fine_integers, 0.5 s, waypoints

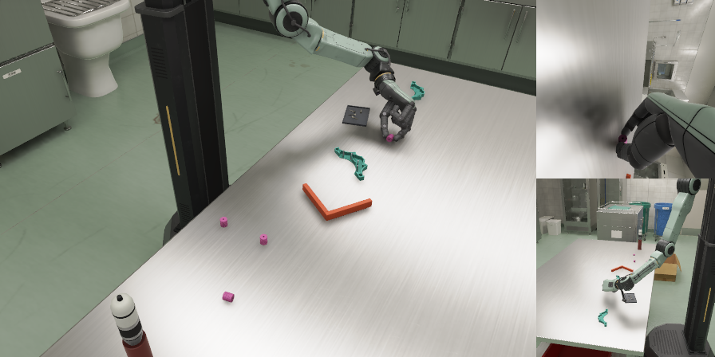R 549 83 774, -5 -81 -58, 100 -8 3, 4, tips 19 41 147, 21 74 149, 9 54 76, -14 52 67. Base. Camera 694 -1130 1542, -33 71 -63, 91 41 -1
54877,8264,77440,17295,15745,-8622,382,1940,4104,14708,2101,7410,14921,863,5381,7623,-1369,5153,6719,0,0,0

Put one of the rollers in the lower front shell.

54607,8153,78933,17598,15787,-8606,25,2041,4502,14599,2201,6628,14710,858,5333,7684,-1366,5144,6732,1,0,-3
